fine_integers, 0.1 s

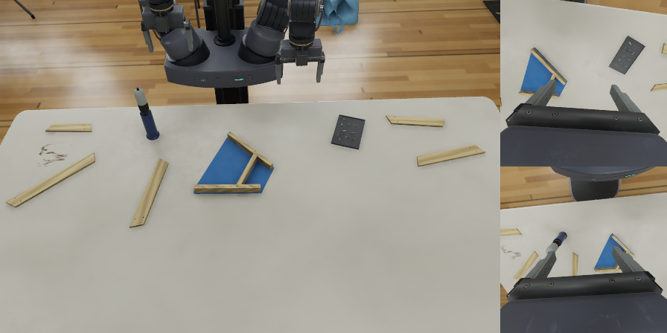R 354 -130 334, 0 0 -100, 0 100 0, 110. L 452 252 276, 0 0 -100, -1 100 0, 106. Base. Camera 1386 131 1011, -63 -2 -77, 0 100 -4
35381,-13028,33395,-28,-31403,1,11000,45157,25244,27568,229,-31376,-53,10590,0,0,0

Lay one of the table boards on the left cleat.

35403,-12977,33339,-28,-31404,3,11000,44723,27673,26500,1460,-31332,-51,6590,0,0,0
